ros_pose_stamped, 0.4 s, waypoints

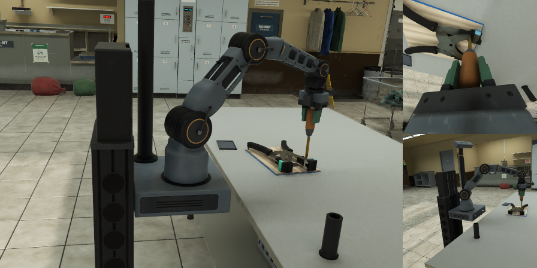R 564 195 205, 1 0 -100, 54 -84 1, 34. Base. Camera -151 -1150 567, 20 93 -29, 98 -20 5
pose: {position: {x: 0.5639, y: 0.1952, z: 0.2049}, orientation: {x: 0.959, y: 0.283, z: 0.007, w: 0.002}}
gripper: {position: 0.0340}
base: {forward: 0.0000, left: 0.0000, turn_left: 0.000}

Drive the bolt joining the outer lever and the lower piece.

pose: {position: {x: 0.5630, y: 0.1958, z: 0.1985}, orientation: {x: 0.959, y: 0.282, z: 0.002, w: -0.001}}
gripper: {position: 0.0000}
